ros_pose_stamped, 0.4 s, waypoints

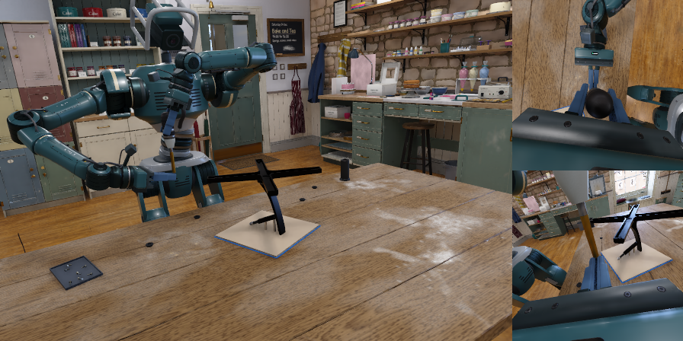R 400 -143 215, -7 97 -21, 100 8 0, 2. L 399 -140 360, -5 -42 -91, -99 10 1, 34. Base. Camera 1445 -425 515, -84 47 -27, 50 86 -6
right_pose: {position: {x: 0.4002, y: -0.1428, z: 0.2153}, orientation: {x: -0.529, y: -0.572, z: -0.427, w: 0.459}}
right_gripper: {position: 0.0017}
left_pose: {position: {x: 0.3994, y: -0.1398, z: 0.3602}, orientation: {x: 0.654, y: -0.725, z: 0.143, w: 0.164}}
left_gripper: {position: 0.0342}
base: {forward: 0.0000, left: 0.0000, turn_left: 0.000}

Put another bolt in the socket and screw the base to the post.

right_pose: {position: {x: 0.4000, y: -0.1429, z: 0.2155}, orientation: {x: -0.529, y: -0.572, z: -0.427, w: 0.459}}
right_gripper: {position: 0.0167}
left_pose: {position: {x: 0.3991, y: -0.1397, z: 0.3606}, orientation: {x: 0.654, y: -0.725, z: 0.142, w: 0.165}}
left_gripper: {position: 0.0000}
base: {forward: 0.0000, left: 0.0001, turn_left: 0.000}
